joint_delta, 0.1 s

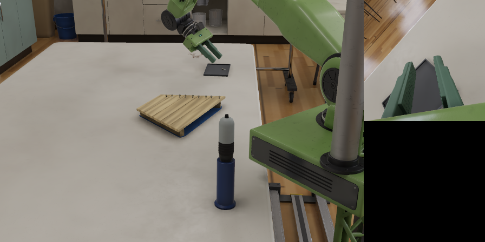R joints 10 62 74 -24 91 -8, 852 -236 825, -73 -29 -62, -23 96 -18, 30. Torso joints 619. Base. Camera -607 980 1381, 75 -53 -39, -59 -81 -2

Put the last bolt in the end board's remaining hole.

R506526460452534410500 B500500500
